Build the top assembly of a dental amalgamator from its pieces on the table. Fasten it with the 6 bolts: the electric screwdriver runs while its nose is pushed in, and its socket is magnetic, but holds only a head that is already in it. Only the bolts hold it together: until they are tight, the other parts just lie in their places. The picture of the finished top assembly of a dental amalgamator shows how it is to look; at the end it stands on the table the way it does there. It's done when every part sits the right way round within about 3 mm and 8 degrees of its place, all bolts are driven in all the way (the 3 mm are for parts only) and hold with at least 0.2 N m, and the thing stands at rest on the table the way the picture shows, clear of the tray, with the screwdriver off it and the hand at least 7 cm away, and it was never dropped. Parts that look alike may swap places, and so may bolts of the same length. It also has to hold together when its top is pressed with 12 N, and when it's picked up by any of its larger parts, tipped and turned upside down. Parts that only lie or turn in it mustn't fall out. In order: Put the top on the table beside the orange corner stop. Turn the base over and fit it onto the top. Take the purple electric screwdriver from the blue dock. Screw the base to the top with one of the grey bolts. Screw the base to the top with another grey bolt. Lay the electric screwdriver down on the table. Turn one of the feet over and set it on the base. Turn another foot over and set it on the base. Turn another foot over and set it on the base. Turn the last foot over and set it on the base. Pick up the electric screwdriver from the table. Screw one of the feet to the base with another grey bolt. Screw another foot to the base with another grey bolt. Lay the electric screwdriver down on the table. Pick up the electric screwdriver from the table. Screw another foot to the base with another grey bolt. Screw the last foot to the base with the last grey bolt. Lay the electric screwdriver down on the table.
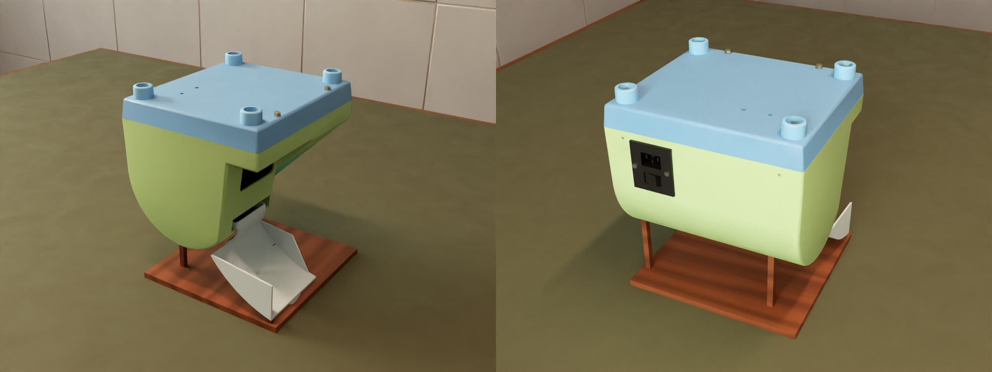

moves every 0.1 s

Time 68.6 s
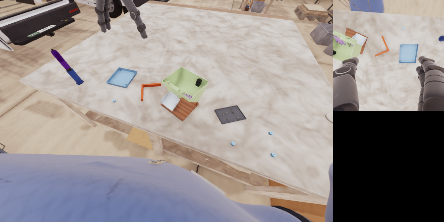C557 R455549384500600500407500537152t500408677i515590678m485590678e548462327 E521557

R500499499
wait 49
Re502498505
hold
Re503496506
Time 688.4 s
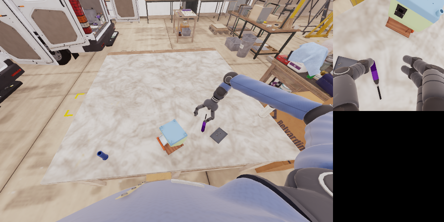C551 R572693389468593483423485562076t500448677i515547678m485546678e662594319 E496551

R521538522513498480500t500508499i500491499m500492499e491477523
R517540518512498481500t500508500i500494500e488490520
R513539515511499483500t500501501i500504501m500505501
R509538509509499487500
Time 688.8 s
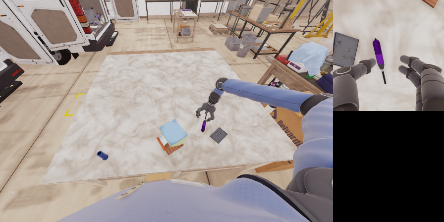C551 R581709398493600498419496558062t500455676i515540678m485540677e658590327 E496551

R505535505507499490500t500498500
R502529502505499493500m500502500
R499521499
R499513498502500499500
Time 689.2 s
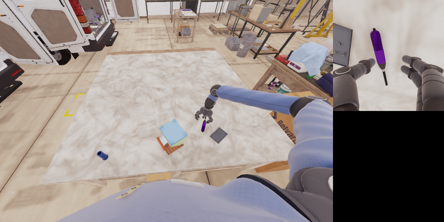C551 R584722401504600504418501557069t500453677i515545678m485545678e654595329 E496551

R499508498
R499504498
hold
hold
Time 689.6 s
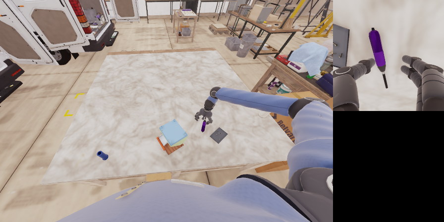C551 R584725400504600505418500557069t500453677i515545678m485545678e654597328 E496551

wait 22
Rt500502500i500498500m500498500
R500499499500499500500t500505500i500495500m500495500
R501500498500498500500
R504502496500495500500t500505500i500495500m500495500
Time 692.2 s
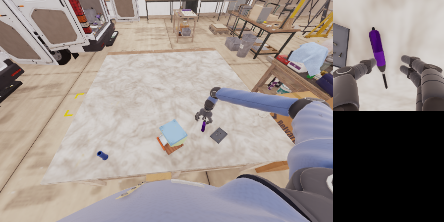C551 R584725400503600505417500556062t500457677i515542678m485542678e654597328 E496551

R507504495500493500500t500505500i500495500m500495500
R510506494500491500500t500505500i500495500m500495500e506497494
R511507493500490500500i500497499m500497499
R509507495501491500500t500506499i500495499m500495499
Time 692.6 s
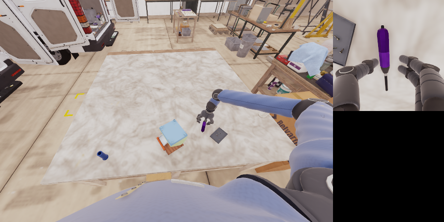C551 R588728398503600505411500545052t500462677i515537678m485537678e656596326 E496551

R507509496501492500500t500509498i500492499m500492499
R504509497500495500500t500509498i500493499m500493499
R502509498t500507499i500493499m500493499
R500507499t500506499i500494499m500494499
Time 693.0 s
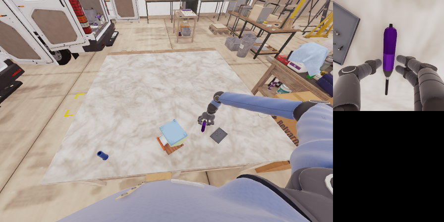C551 R590732398502600506408500538035t500472675i515529677m485529677e657597325 E496551

R499504499t500505500i500495500m500495500
Rt500496502i500502501m500502501
R499499498t500494503i500504502
Rt500493502m500504501
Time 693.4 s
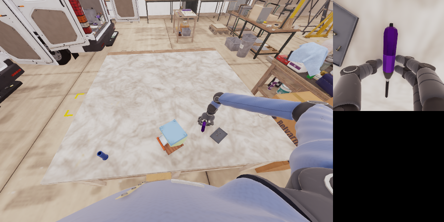C551 R590734397502600506408500538034t500471676i515528678m485528677e656598324 E496551

Rt500497501m500502501
hold
Rt500501499
hold
R499499500i500502500
R499500500
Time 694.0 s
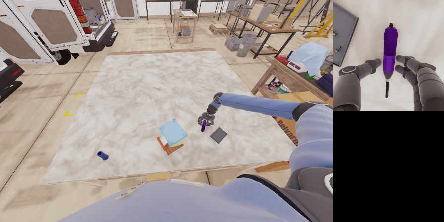C551 R590734398502600506408500538038t500469676i515529678m485530678e657598324 E496551

R499501499
R499501499
R500502499i500503501
Rt500502500i500501501m500497500
Rt500504501i500497501m500495500
Ri500492501m500495500
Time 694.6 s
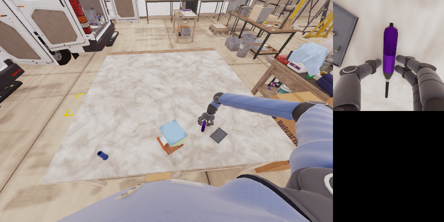C551 R591734398502600505408500538035t500470677i515528678m485527678e657598325 E496551

R499501499t500505500i500497501m500495500
Rt500506500i500495500m500495500
Rt500506500i500495500m500494500
Rt500501500m500499500
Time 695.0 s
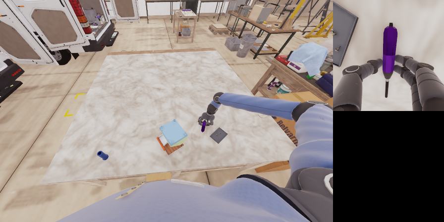C551 R590734398502600505408500538027t500474677i515525678m485524679e656598325 E496551

Rt500502499i500499500m500498499
R500501498t500511496i500493498m500491497
Rt500523491i500485495m500482494
Rt500532485i500477491m500474490
Rt500530486i500477491
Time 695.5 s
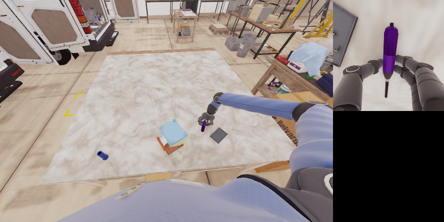C551 R590734398502600506408499538024t500477676i515524678m485523678e657598324 E496551

Rm500474489
Re499532481
hold
hold
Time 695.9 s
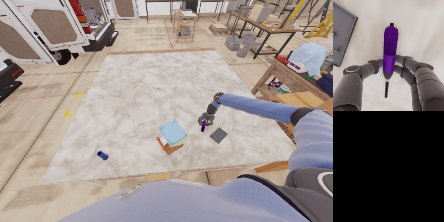C551 R590734398502600505408499538024t500477676i515523677m485523678e657605320 E496551

hold
hold
hold
hold
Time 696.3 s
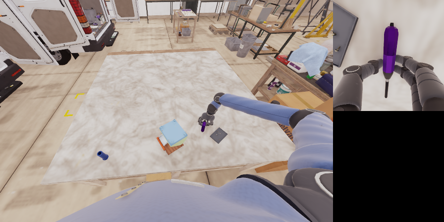C551 R590734398502600506408500538024t500477676i515523677m485523678e657606320 E496551

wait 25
Rt500528487
hold
hold
hold
hold
hold
hold
hold
Rm500474489
hold
hold
hold
hold
hold
hold
hold
hold
hold
hold
hold
hold
hold
hold
hold
hold
hold
hold
hold
hold
hold
hold
hold
Ri500477491
hold
hold
hold
hold
hold
hold
hold
hold
hold
hold
hold
hold
hold
hold
hold
Rm500473489
Rt500528488
hold
hold
hold
hold
R500498499
R500494498
R501489498501497499500
R503484499501494498500m500474489
